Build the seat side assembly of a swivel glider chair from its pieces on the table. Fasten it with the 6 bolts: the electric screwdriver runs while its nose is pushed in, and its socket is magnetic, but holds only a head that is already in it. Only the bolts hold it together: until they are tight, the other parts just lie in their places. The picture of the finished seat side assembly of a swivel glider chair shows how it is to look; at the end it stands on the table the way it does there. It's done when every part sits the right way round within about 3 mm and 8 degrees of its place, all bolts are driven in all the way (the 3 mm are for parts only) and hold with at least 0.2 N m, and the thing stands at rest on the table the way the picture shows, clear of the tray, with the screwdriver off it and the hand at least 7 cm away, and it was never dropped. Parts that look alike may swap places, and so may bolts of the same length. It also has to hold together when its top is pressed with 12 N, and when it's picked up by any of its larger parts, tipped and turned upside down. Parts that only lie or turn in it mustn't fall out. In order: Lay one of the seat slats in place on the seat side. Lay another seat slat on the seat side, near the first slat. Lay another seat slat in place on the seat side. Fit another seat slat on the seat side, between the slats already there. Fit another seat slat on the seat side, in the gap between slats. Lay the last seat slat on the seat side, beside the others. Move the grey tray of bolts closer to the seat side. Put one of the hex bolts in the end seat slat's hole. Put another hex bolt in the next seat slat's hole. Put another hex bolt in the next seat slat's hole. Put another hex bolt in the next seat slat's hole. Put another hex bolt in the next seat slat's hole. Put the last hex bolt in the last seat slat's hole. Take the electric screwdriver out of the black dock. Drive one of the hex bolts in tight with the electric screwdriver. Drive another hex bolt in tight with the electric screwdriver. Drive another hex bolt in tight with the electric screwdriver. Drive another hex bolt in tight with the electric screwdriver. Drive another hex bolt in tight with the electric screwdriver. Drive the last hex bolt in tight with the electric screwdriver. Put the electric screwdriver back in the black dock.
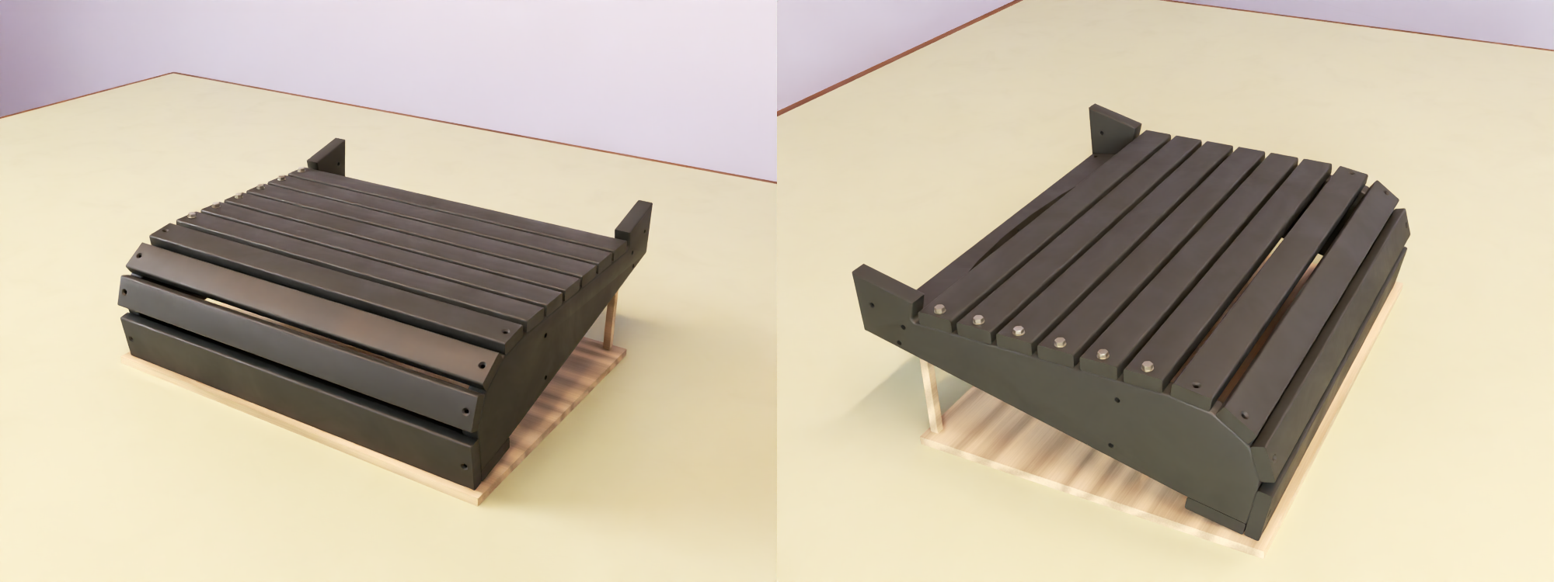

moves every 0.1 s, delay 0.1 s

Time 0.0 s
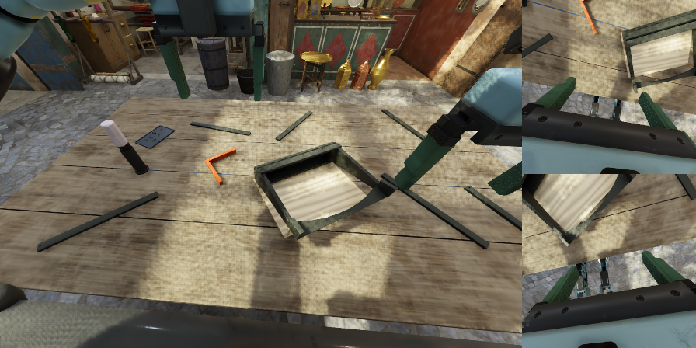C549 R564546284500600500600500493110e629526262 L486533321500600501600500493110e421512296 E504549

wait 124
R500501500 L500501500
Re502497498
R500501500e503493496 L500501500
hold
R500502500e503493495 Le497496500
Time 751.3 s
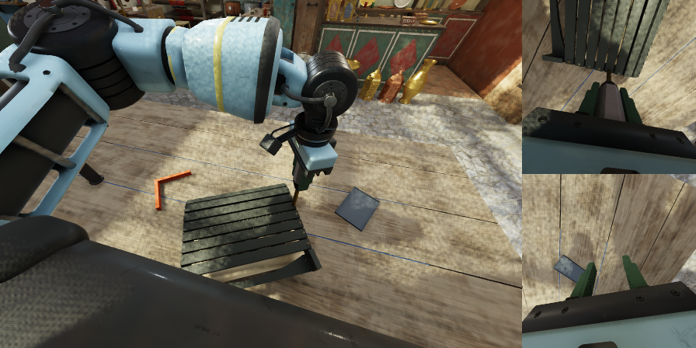C550 R629573278500600499522499403046e643547209 L525581312500600500479500598034e448519314 E515550

hold
hold
hold
L501503500
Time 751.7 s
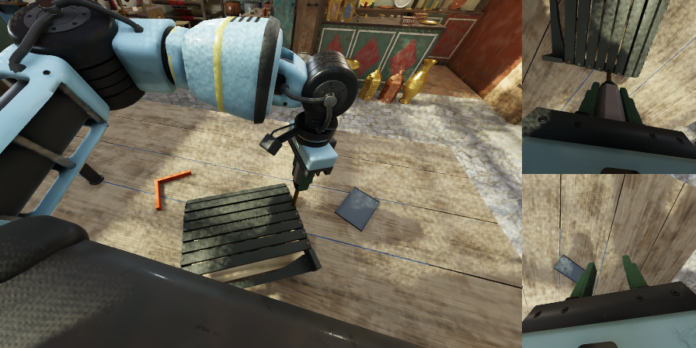C550 R629573278500600499522499403046e643547209 L525581312500600500479500598034e448519314 E515550

L501500500
L501496500
L500493500
L500490500
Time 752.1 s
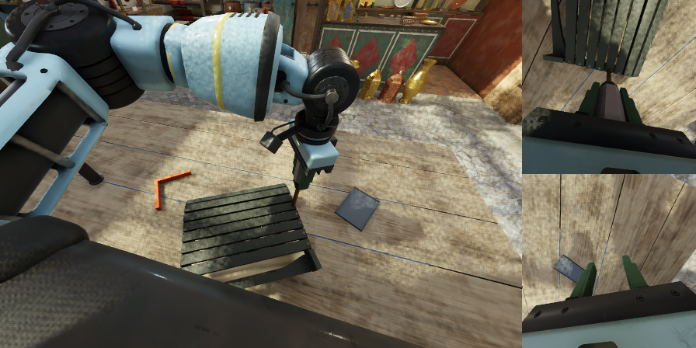C550 R629573278500600499522499403046e643547209 L525580312500600500479500598034e448519314 E515550

L500487501
L499491502
L498495503
hold
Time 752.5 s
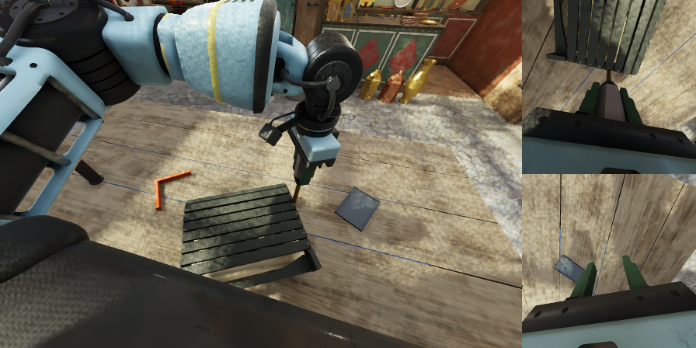C550 R629573278500600499522499403046e643547209 L525576313501600500479500598034e447517313 E515550

hold
L500499500
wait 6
L500499500500500501500
hold
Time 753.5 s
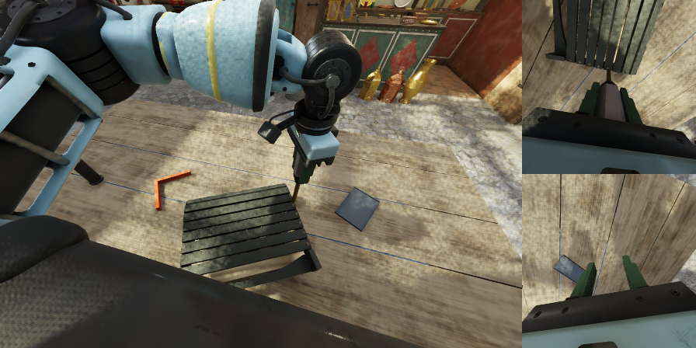C550 R629573278500600499522499403046e643547209 L524576313500600500479500598034e447517313 E515550

hold
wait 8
L500499502
L499500504
L499500506
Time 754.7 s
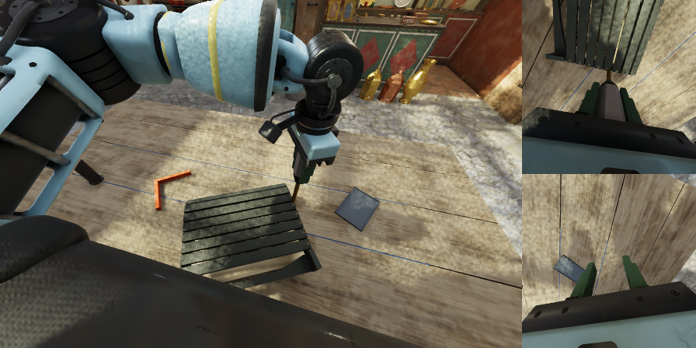C550 R629573278500600499522499403046e643547209 L524576314500600500479500598034e447517313 E515550

L499500506
L499500506
L499500505
L499500505
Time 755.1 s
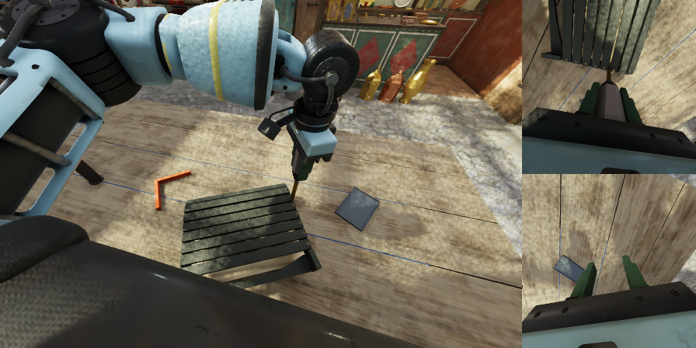C550 R629573278500600499522499403046e643547209 L524577316500600500479500598034e447518313 E515550

L499500506
L498500506
L499499505
L500500503e500497499
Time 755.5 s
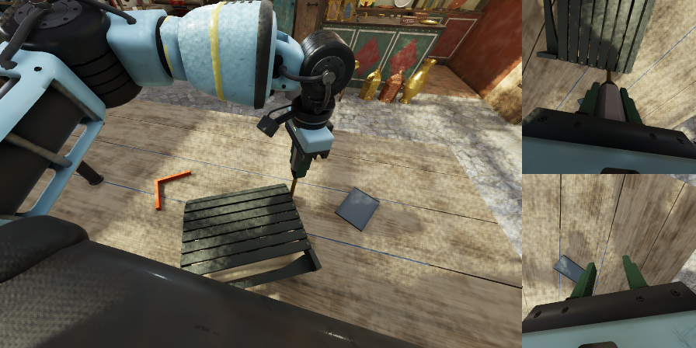C550 R629573278500600499522499403046e643547209 L523577318500600500479500598034e446518314 E515550

hold
L500500500
L500501500
hold
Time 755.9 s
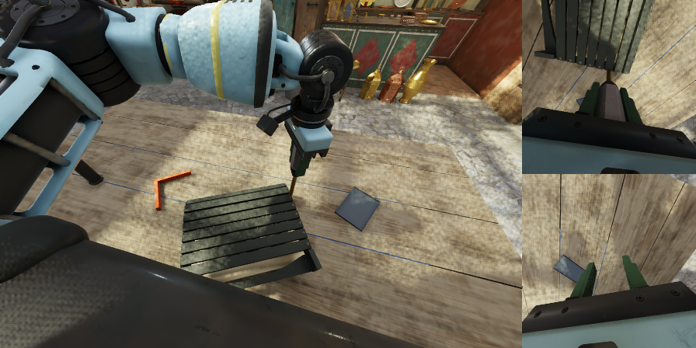C550 R629573278500600499522499403046e643547209 L523577319500600500479500598034e447518313 E515550

L500501500
L500502499
L500503499
L500499500
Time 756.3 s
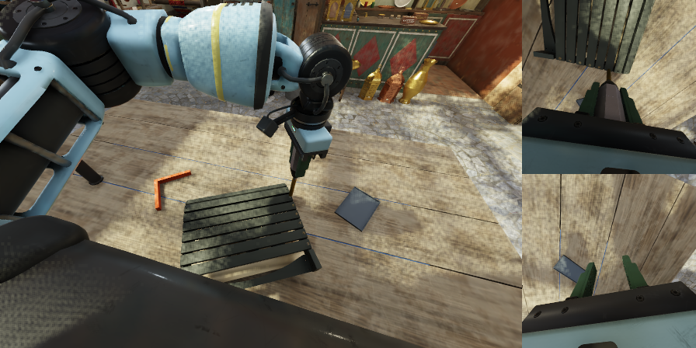C550 R629573278500600499522499403046e643547209 L524578319500600500479500598034e447518314 E515550

hold
hold
hold
hold
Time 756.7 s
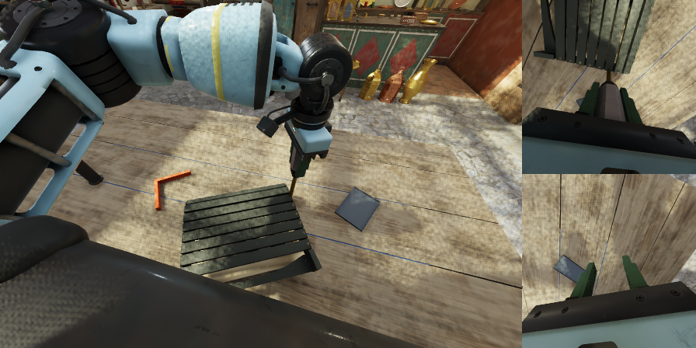C551 R629573278500600499522499403046e643547209 L524578319500600500479500598034e447518313 E515550

hold
hold
hold
L499499499500494500500
